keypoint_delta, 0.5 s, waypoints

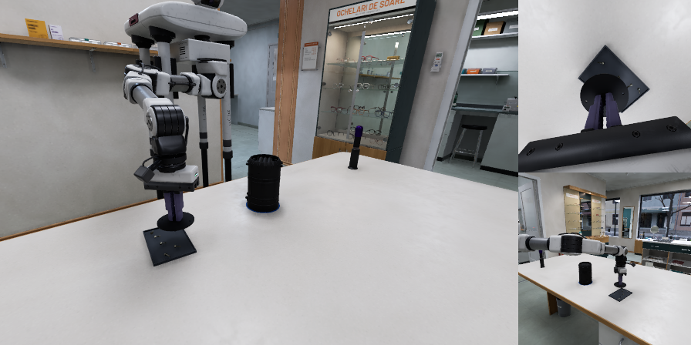R -192 298 513, 0 100 -1, -100 0 5, 7. Base. Camera 377, 1 34 94, 100 -3 0

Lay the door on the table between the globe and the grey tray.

R584525574497501501506501501
